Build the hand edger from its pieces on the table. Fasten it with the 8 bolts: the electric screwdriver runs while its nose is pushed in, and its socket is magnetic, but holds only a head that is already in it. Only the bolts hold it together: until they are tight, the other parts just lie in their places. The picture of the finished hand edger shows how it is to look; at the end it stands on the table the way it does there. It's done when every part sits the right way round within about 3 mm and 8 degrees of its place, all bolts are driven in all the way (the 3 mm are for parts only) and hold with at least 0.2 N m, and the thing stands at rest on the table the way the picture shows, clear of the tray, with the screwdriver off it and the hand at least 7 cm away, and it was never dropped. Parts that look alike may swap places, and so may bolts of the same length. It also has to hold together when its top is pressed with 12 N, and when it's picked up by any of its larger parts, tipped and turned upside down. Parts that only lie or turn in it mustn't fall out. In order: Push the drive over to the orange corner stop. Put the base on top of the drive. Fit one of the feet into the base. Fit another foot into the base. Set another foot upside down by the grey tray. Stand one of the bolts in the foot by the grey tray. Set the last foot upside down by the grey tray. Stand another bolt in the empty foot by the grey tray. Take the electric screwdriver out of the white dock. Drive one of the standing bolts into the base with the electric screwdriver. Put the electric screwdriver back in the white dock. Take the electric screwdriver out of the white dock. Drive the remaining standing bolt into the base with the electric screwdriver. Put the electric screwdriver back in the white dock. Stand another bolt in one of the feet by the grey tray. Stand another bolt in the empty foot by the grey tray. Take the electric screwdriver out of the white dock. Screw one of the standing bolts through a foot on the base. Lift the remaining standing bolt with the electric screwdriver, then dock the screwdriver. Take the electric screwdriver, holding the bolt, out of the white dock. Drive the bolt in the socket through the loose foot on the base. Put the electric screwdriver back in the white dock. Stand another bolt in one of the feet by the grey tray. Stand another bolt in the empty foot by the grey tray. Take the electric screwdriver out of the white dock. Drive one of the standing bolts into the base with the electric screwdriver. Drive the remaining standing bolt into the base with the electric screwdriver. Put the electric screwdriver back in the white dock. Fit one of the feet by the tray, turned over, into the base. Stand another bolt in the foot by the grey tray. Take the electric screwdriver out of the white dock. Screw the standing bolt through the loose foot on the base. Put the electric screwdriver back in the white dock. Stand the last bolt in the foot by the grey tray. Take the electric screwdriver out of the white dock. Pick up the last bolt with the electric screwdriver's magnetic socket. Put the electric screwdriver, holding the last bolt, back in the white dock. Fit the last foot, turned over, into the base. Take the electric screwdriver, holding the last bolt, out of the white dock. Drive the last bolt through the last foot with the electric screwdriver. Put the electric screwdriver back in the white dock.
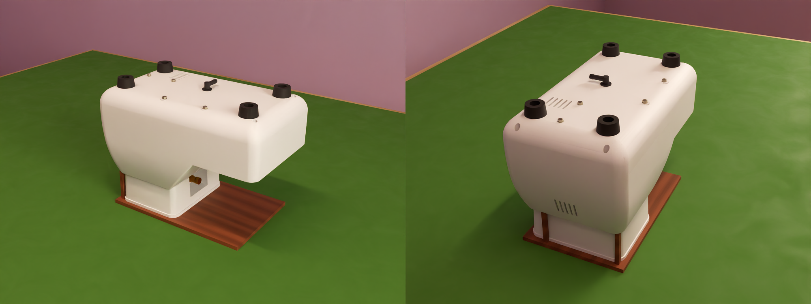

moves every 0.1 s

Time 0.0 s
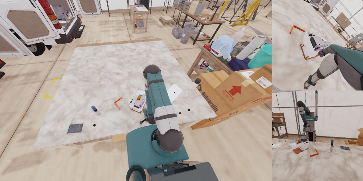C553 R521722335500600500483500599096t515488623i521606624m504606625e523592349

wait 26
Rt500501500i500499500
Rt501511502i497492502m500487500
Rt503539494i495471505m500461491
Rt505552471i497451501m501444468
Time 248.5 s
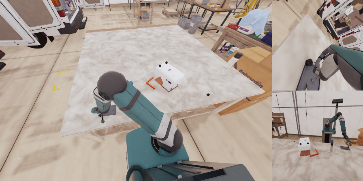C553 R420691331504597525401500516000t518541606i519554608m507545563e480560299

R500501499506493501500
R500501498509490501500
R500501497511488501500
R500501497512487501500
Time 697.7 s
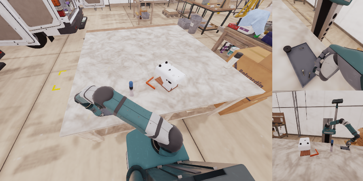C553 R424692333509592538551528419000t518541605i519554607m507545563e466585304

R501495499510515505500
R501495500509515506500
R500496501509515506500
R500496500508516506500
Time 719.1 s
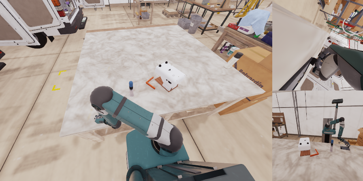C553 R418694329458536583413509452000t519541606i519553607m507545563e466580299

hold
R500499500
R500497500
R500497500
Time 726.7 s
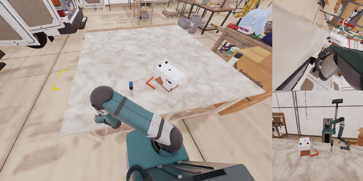C553 R418693329458536583413509452000t519541606i519553607m507545563e466579299

hold
hold
R500500500
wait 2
R500499500
R501495500499500500500
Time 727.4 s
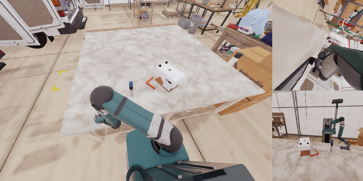C553 R418692329458536583413509452000t519541606i519553607m507545563e467579299

R501493500497501500500
R501494500492503500500
R500497500488505500500
R499497500485506500500
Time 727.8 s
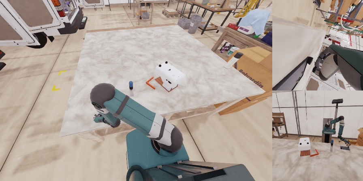C553 R418691328462547580410503456000t519541606i519553607m507545563e469574298

R500497500484507499500
R500497500483508499500
R500498500483509500500
R500498500484509500500
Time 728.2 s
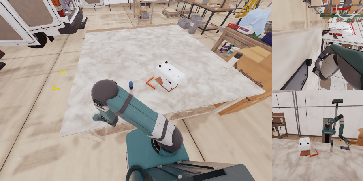C553 R419690328472566570406493468000t519541606i519553607m507545563e473568297

R499498501484509500500
R499498501484510500500
R500497501484510499500
R501498500485510499500
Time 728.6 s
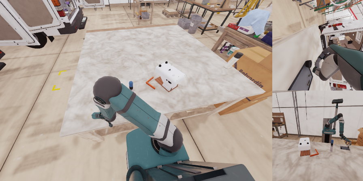C553 R419690328480579557402489482000t519541606i519553607m507545563e476564297

R500498500485511500500
R499498500485511500500
R500498501485511499500
R501499501485512499500
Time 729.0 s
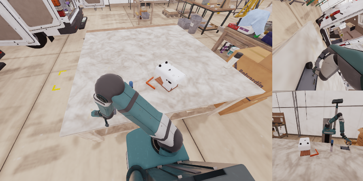C553 R419690327489591541401487501000t519541606i519553607m507545563e479561297

R500500501486512499500
R499500501486512500500
R500500500487513499500
R501499500487513499500
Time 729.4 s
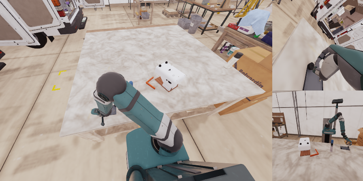C553 R419690327496598520404491525000t519541606i519553607m507545563e480559297

R501499500487513499500
R500499501488513499500
R500499502490512499500
R501500501492509499500
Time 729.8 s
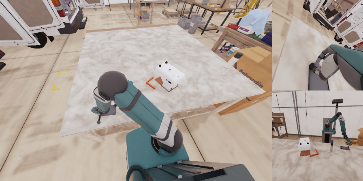C553 R420690326500600505409498542000t519541606i519553607m507545563e481559298

R501500501495506499500
R500500501
hold
hold
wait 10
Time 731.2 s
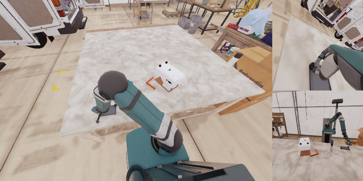C553 R420690327501600500411500546000t519541606i519553607m507545563e481559298

R497501500
R489505500499500501500
R479509499
R469511499498500501500
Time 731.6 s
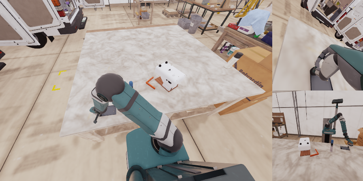C553 R413693326500600499411500546000t519541606i519553607m507545563e478562298

R464510498497501502500
R467510498
R475510499499500501500
R485510500499500501500
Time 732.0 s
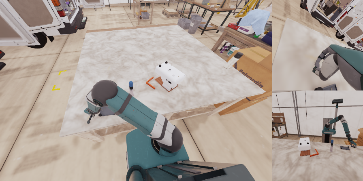C553 R400697326498600496412501547000t519541606i519553607m507545563e472570298

R493509500
R497508499
R499508499
hold
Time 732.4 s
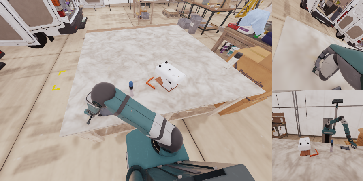C553 R399701326498600495412500547000t519541606i519553607m507545563e470574299

hold
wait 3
Rt500502499m500500501
Rt500501500i500498499
Ri500499500
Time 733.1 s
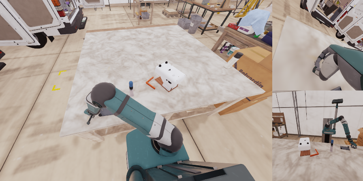C553 R399701326498600495412500547000t519541606i519553607m507545563e469574299

Rt500499500i500501500m500500499
Rt500498500i500502500m500500499
hold
Rt500498500i500502500m500499504
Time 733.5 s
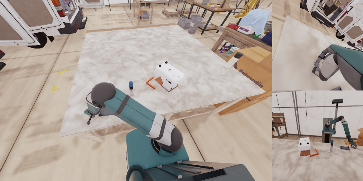C553 R399701326498600495412500547000t519539606i519555607m507545563e469574299

Rt499496500i499504500m500498507
Rt499496500m500498507
Rm500500506
Rm500500502
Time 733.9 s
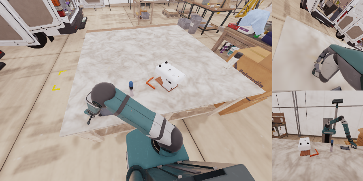C553 R399701326498600495412500547000t518536606i518559608m507543571e469574299

Rm500500502
Rm500500502
hold
Rm499501502
hold
Rm500500501
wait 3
R501494500
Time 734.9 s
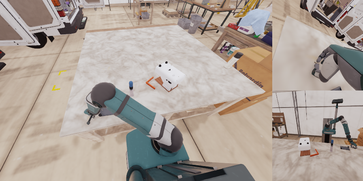C553 R399701326498600495412500547001t518535606i518559608m506543574e470574299

R501487501t500499500i500501500
R502485505502499501500
R504487509504497501500
R504490510505497501500
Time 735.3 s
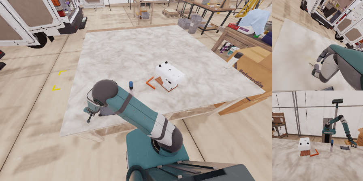C553 R400695329497600499411497545002t517534606i518560608m506543574e472570299

R504494508504498501500
R502497505503499501500
hold
R500499501500500500500
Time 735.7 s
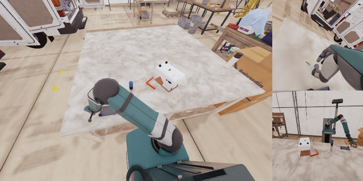C553 R401694330495600503410495543003t517534606i518560608m506543574e473568299

hold
hold
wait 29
R499502497
R497506492500498500500
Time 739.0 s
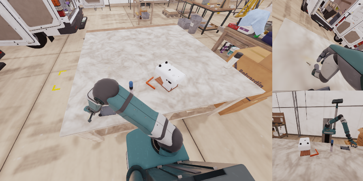C553 R400694330496600502410495543003t517534606i518560608m506543574e473569299

R495510490
R496511492500498500500
R497511494
R498511497
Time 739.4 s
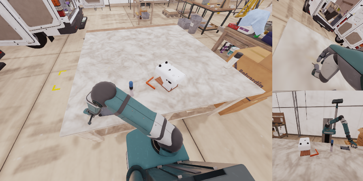C553 R399699327496600502409495541003t517534606i518560608m506543574e470572298

R499509499
hold
hold
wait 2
R501500500
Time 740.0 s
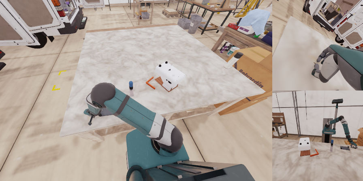C553 R399701326496600502409495541003t517534606i518560608m506543574e469574299

R502500500
R502500500
R502500501
hold
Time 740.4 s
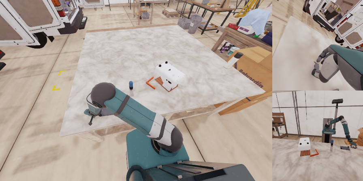C553 R399701326496600502409495541003t517534606i518560608m506543574e470574299

R500500500
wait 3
R500501500
hold
R500501500
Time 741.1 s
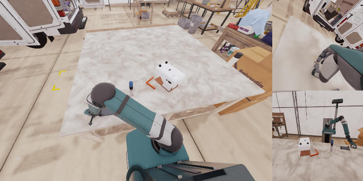C553 R399701326496600502409495541003t517534606i518560608m506543574e469574299

R500501500
hold
R501501500
Rt500501500i500499500
R501502500
Rt500503499i500497499m500500498
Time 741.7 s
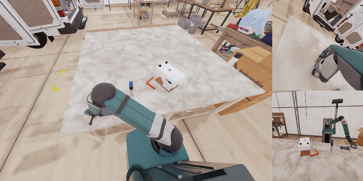C553 R399702327496600502409495541001t518535606i518559607m506543574e469574299

R500501500t500504499i500496499m500500497
Rm500500497
R500501500m500500497
Rt500502499i500498499m500500497
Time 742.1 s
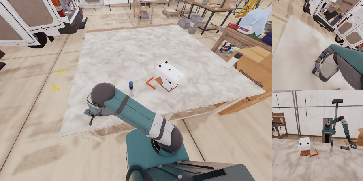C553 R399702327496600502409495541000t518539605i519556606m507543570e469574299

Rt500502500m500500497
Rm500500497
R500501500i500499500m500500497
Rm500500497
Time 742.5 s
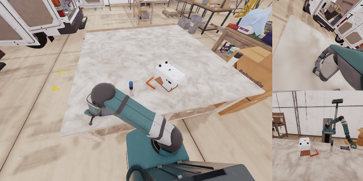C553 R399702327496600502409495541000t518540604i519555606m507543566e469574299

Rm500501498
Rt500501500
hold
Ri500499500
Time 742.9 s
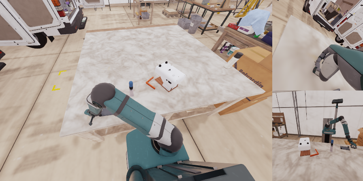C553 R399702326496600502409495541000t518540605i519555606m507544565e469574299

Rm500500501
hold
hold
hold
R500500500
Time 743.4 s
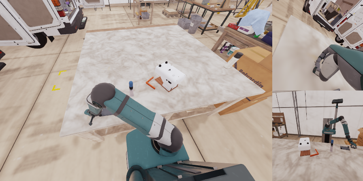C553 R399702326495600502409495541000t518540605i519554606m507544565e469574299

hold
hold
hold
Ri500498500
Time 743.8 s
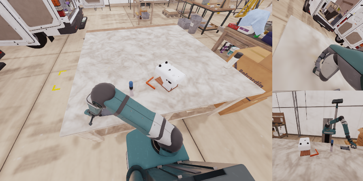C553 R399702326496600502409495541000t518540605i519554606m507544565e469574299

hold
hold
Rt500502500
hold
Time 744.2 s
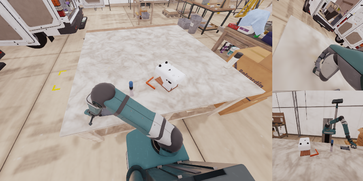C553 R399702326496600502409495541000t518540605i519554607m507544565e469574299

hold
R501499500
R501496500i500498499
R500494501
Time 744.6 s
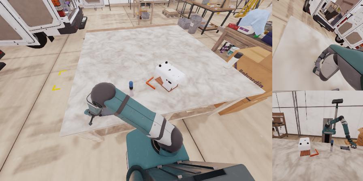C553 R399701326496600502409495541000t518541605i519554607m507544565e470574299

R500493501i501497499
R500495501
hold
Rt500503499i500497498
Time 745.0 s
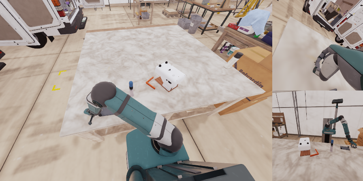C553 R399699327496600502409495541000t518541606i520554607m507544566e470572299

Rt501503499m500500499
Rm500501498
R500499500i501496498
R503493500501499500500
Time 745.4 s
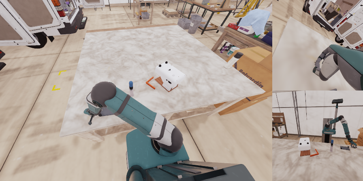C553 R399699327496600502409495541000t518541606i519554607m507545564e470572299

R507487501502498499500m500500499
R517486503505494497500
R527489504509490495500
R534490504510489494500
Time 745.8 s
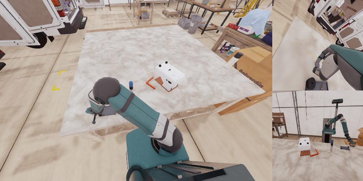C553 R407694328499599510405496532000t518541606i519553608m507545563e475566298

R536491504510489494500
R530493504509490495500
R521495504506493496500
R511498503503496497500
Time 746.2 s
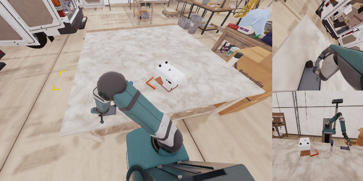C553 R420691330504597524402500518000t518541606i519553608m507545563e480560298

hold
R501500501500500500500
hold
hold
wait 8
